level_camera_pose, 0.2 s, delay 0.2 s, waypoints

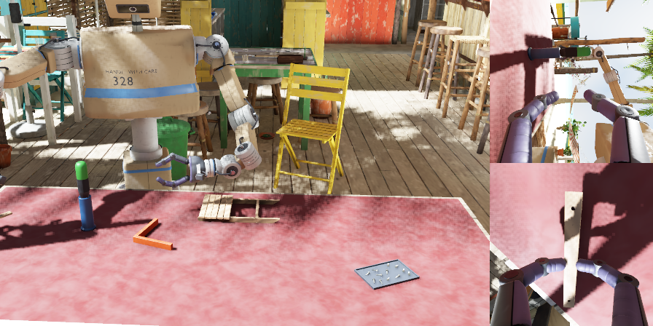R -803 786 1442, -1 100 0, 77 0 -64, 12, tips 0 -15 130, 0 14 130. L -276 674 1596, -98 0 -21, 0 -100 0, 36, tips 0 27 146, 0 -26 146. Base. Camera 828, 0 37 93, 100 0 0
R299697610499600500577500436012t500500500i500500500 L431669649402500479500400500036t500500500i500500500 B500500500

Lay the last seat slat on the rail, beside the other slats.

R320683628500600500588500453000t500511493i500481488 L424668648402500479500400500036 B500499500
